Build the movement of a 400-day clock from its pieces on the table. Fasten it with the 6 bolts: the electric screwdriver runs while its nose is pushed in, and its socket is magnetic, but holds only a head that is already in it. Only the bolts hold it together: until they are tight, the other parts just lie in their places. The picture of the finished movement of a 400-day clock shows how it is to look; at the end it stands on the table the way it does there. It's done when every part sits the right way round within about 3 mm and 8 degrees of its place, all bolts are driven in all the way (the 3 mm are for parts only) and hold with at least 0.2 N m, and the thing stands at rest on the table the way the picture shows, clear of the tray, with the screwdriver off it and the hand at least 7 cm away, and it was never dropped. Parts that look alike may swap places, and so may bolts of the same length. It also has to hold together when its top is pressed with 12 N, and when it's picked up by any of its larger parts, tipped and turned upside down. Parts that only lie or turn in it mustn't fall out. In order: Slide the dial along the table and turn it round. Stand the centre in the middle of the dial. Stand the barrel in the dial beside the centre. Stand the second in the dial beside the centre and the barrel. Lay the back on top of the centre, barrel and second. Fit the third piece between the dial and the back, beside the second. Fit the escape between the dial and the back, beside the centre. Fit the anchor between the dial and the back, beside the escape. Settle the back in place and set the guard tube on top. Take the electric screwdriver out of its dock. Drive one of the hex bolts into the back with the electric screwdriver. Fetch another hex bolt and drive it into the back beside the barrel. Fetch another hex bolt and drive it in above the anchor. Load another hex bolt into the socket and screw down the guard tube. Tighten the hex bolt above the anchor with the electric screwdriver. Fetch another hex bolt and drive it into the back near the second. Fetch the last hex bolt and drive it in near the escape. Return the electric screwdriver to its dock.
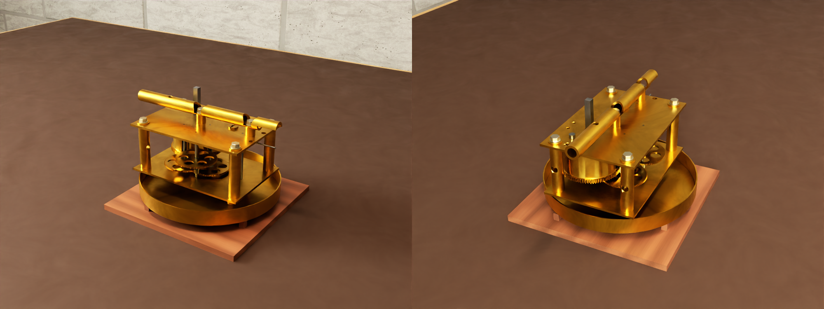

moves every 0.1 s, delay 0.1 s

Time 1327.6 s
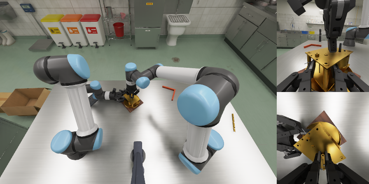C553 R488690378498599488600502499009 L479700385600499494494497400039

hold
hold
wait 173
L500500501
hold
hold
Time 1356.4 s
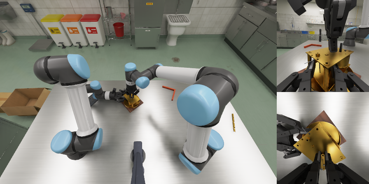C553 R488690378499599488600501499009 L479700385600499494494497400039

hold
hold
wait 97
L500500498
L498500498
L493500499
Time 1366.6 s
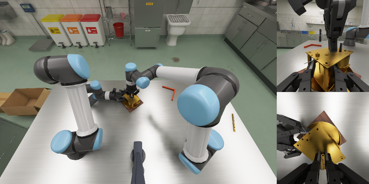C553 R488690378498599488600502499009 L479700385600499494494497400039

L488500500500500501500
L483500500500500502500
L480499500500501502500
L479499502
L480499502501500501500
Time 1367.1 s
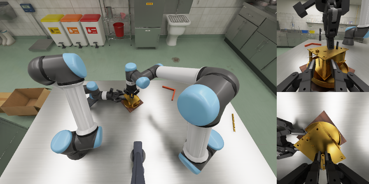C553 R488690378498599488600502499009 L472700385600501494494496400039

L481499502504501500500
L485497503510502499500
L491494505517504497500
L496491505523505497500
L498491505524505497500
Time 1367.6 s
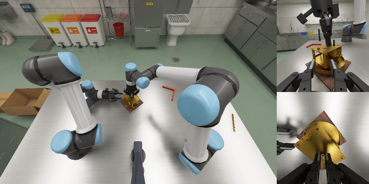C553 R488690378498599488600502499009 L463698387600501491491512401039

L498492505524505496500
L499494504525504496500
L501496503525502495500
L501498503525501495500
L500499503524501496500
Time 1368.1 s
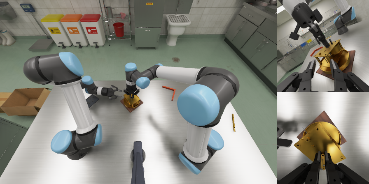C553 R488690378498599488600502499009 L462694389599500485487556418039

L500498504525502496500
L501498504525502496500
L501498503525501496500
L501499501524500495500
L502500501524500495500
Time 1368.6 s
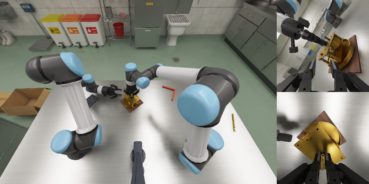C553 R488690378498599488600502499009 L463693391598500482491588453039

L503500500524500496500
L503500500525500496500
L503500500525500495500
L503501500525500495500
L502501500521500496500
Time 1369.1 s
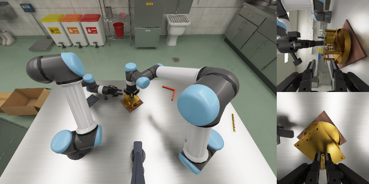C553 R488690378498599488600502499009 L464693391598500482500600498039

L501501500511500498500
hold
hold
hold
hold
hold
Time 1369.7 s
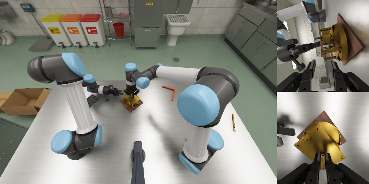C553 R488690378498599488600502499009 L465693391598500482503599517039

hold
hold
hold
hold
hold
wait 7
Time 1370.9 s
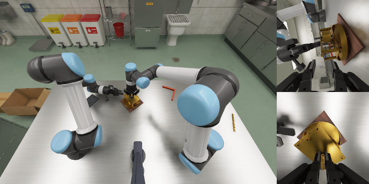C553 R488690378498599488600502499009 L465693391598500482503599517039

hold
hold
hold
hold
hold
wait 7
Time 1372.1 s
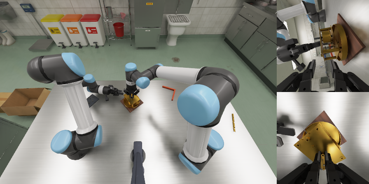C553 R488690378498599488600502499009 L465693391598500482503599517039

hold
hold
hold
hold
hold
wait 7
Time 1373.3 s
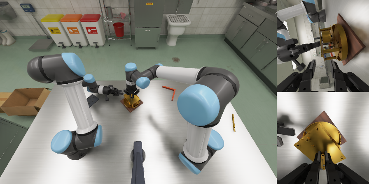C553 R488690378498599488600502499009 L465693391598500482503599517039

hold
hold
hold
hold
hold
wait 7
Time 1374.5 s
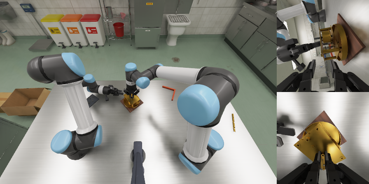C553 R488690378498599488600502499009 L465693391598500482503599517039

hold
hold
hold
hold
hold
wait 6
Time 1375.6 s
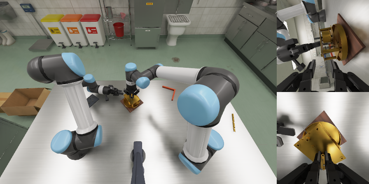C553 R488690378498599488600502499009 L465693391598500482503599517039

hold
hold
hold
hold
hold
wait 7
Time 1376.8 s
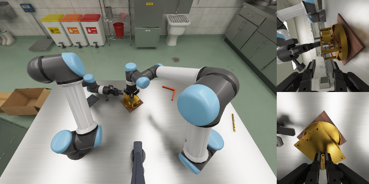C553 R488690378498599488600502499009 L465693391598500482503599517039

hold
hold
hold
hold
hold
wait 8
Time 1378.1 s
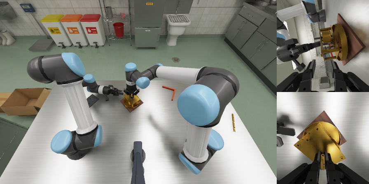C553 R488690378498599488600502499009 L465693391598500482503599517039

hold
hold
hold
hold
hold
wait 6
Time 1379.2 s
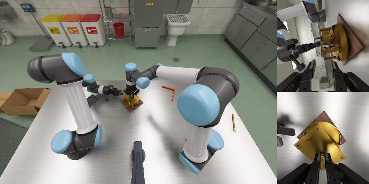C553 R488690378498599488600502499009 L465693391598500482503599517039

hold
hold
hold
hold
hold
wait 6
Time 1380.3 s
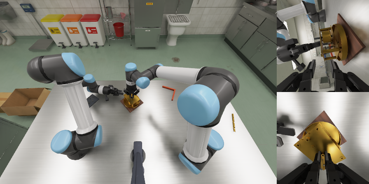C553 R488690378498599488600502499009 L465693391598500482503599517039

hold
hold
hold
hold
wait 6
L500500500496501501473
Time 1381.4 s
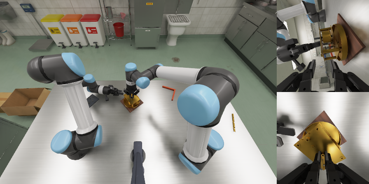C553 R488690378498599488600502499009 L465693391598500482503599517039

L498500501487503504500
L497499501480505505500
L497499501478505506500
L498500500478505506500
L498499500478505505500
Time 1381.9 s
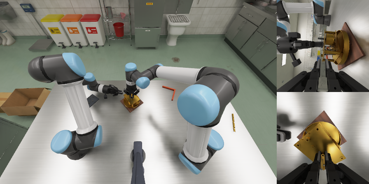C553 R488690378498599488600502499009 L464693391597502475495599487012

L498499500479505505500
L499500502479506507500
L500501503480507508500
L502502505480508509500
L503503506481509510500
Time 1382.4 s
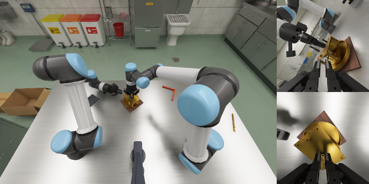C553 R488690378498599488600502499009 L463693392593502464479585451012

L503503506481509510500
L503503505481508510500
L503503506481508510500
L504503506481509510500
L504504506482509510500
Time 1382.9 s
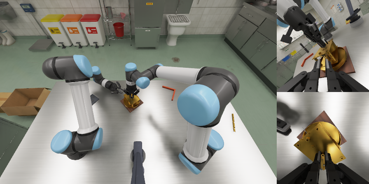C553 R488690378498599488600502499009 L465695396585504448455556431012

L504504505483509511500
L505505504484510513500
L506505504485511513500
L508506504485512514500
L507506504487511513500
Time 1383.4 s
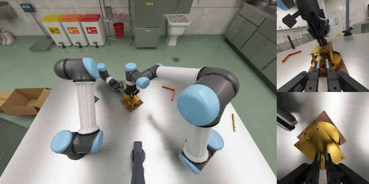C553 R488690378498599488600502499009 L467697398573504432432521429012

L506505503489509511500
L504504502492506507500
L503502501496503503500
hold
L500500500500500500500
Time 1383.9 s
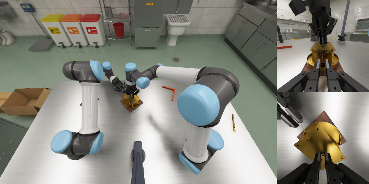C553 R488690378498599488600502499009 L470700399564503423423500436012

hold
hold
hold
hold
hold
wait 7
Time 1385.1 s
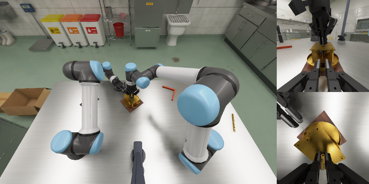C553 R488690378498599488600502499009 L470700399564503423423500436012

hold
hold
hold
hold
hold
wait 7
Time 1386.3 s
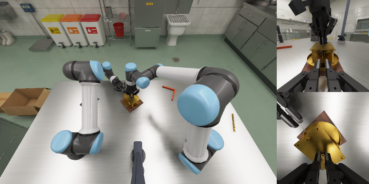C553 R488690378498599488600502499009 L470700399564503423423500436012

hold
hold
hold
hold
hold
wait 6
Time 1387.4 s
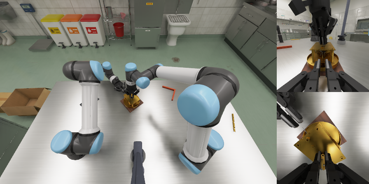C553 R488690378498599488600502499009 L470700399564503423423500436012

hold
hold
hold
hold
hold
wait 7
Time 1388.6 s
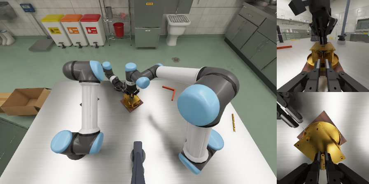C553 R488690378498599488600502499009 L470700399564503423423500436012

hold
hold
hold
hold
hold
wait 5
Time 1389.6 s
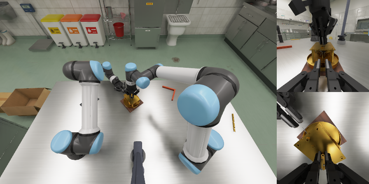C553 R488690378498599488600502499009 L470700399564503423423500436012

hold
hold
hold
hold
hold
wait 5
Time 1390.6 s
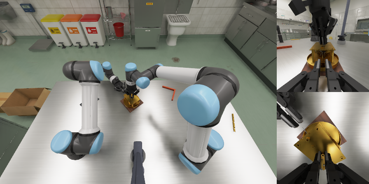C553 R488690378498599488600502499009 L470700399564503423423500436012

hold
hold
hold
hold
hold
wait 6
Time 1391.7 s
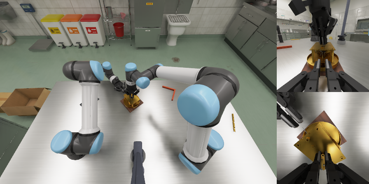C553 R488690378498599488600502499009 L470700399564503423423500436012

hold
hold
hold
hold
hold
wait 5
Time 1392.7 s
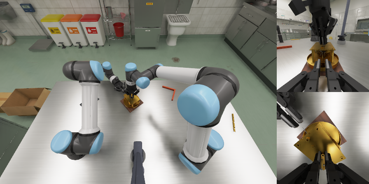C553 R488690378498599488600502499009 L470700399564503423423500436012

hold
hold
hold
hold
hold
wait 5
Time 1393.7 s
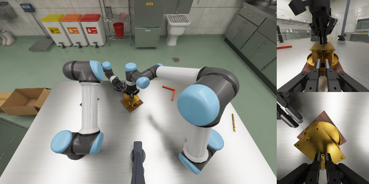C553 R488690378498599488600502499009 L470700399564503423423500436012

hold
hold
hold
hold
hold
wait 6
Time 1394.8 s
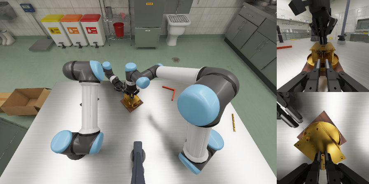C553 R488690378498599488600502499009 L470700399564503423423500436012

hold
hold
hold
hold
hold
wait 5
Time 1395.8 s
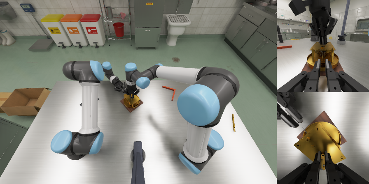C553 R488690378498599488600502499009 L470700399564503423423500436012

hold
hold
hold
hold
hold
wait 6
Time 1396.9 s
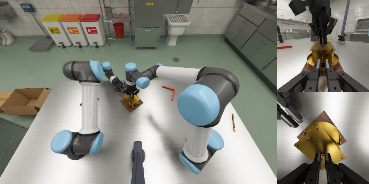C553 R488690378498599488600502499009 L470700399564503423423500436012

hold
hold
hold
hold
hold
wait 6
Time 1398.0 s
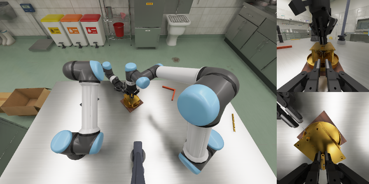C553 R488690378498599488600502499009 L470700399564503423423500436012

hold
hold
hold
hold
hold
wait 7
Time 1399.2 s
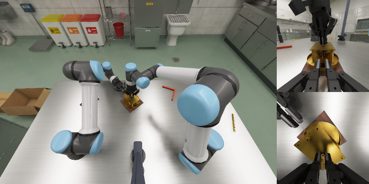C553 R488690378498599488600502499009 L470700399564503423423500436012

hold
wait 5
L501498501502501502503
L503496502507505507500
L504493503511508510494
L505492503513508511500
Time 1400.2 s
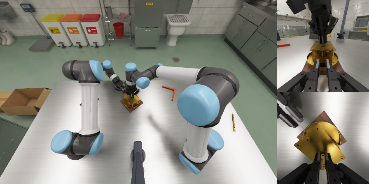C553 R488690378498599488600502499009 L471698400559512420420499440014

L505494502512507511500
L506496498510506509500
L505498496507504506500
L505500495
L503502495
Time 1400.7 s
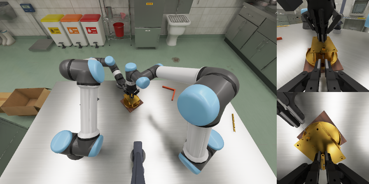C553 R488690378498599488600502499009 L473696400547534419414496449009

hold
L500500500
hold
hold
hold
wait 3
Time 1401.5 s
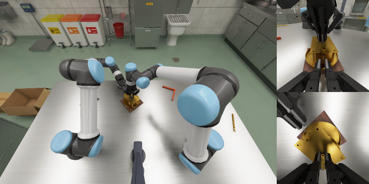C553 R488690378498599488600502499009 L474696399547535419414496449009

hold
hold
hold
hold
hold
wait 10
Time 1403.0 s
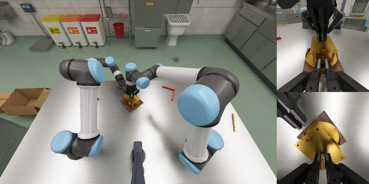C553 R488690378498599488600502499009 L474696399547535419414496449009

hold
hold
hold
hold
hold
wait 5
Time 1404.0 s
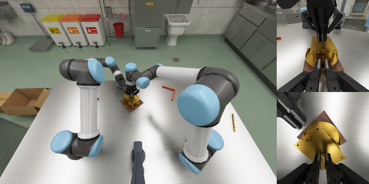C553 R488690378498599488600502499009 L474696399547535419414496449009

hold
hold
hold
hold
hold
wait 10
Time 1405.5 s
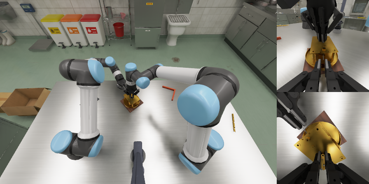C553 R488690378498599488600502499009 L474696399547535419414496449009

hold
hold
hold
hold
hold
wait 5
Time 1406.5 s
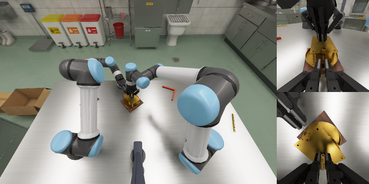C553 R488690378498599488600502499009 L474696399547535419414496449009

hold
hold
hold
hold
hold
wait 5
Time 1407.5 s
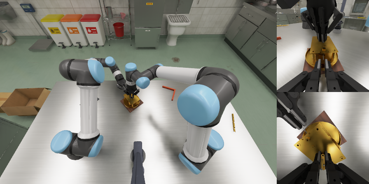C553 R488690378498599488600502499009 L474696399547535419414496449009

hold
hold
hold
hold
hold
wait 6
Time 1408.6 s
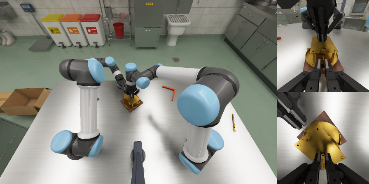C553 R488690378498599488600502499009 L474696399547535419414496449009

hold
hold
hold
hold
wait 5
L502501497
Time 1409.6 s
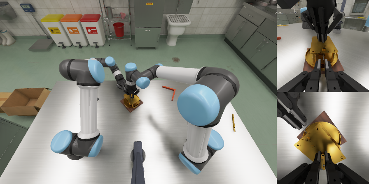C553 R488690378498599488600502499009 L474696399547535419414496449009

L504503493501500500500
L505503491
L505503491501500501500
L505503492
L505503491
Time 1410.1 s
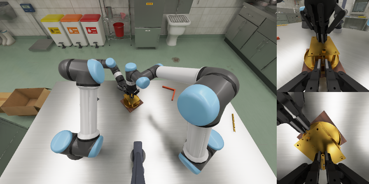C553 R488690378498599488600502499009 L476698395547536419414496449009

L504503492
L504503493
L503503494
L503503495
hold
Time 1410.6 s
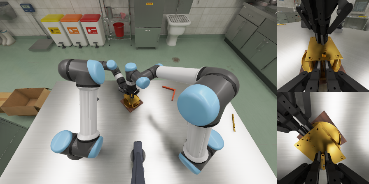C553 R488690378498599488600502499009 L478699391547536419414496449009

L500501499
hold
hold
hold
hold
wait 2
